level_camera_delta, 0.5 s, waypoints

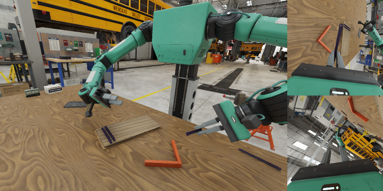R -105 207 515, 84 -11 -54, 43 74 52, 30. L 200 243 370, -67 63 38, -31 -71 63, 8. Base. Camera 1155, 1 33 94, 100 -4 0

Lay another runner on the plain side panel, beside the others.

R570478447415507543500 L407455549537492534497 B500500500
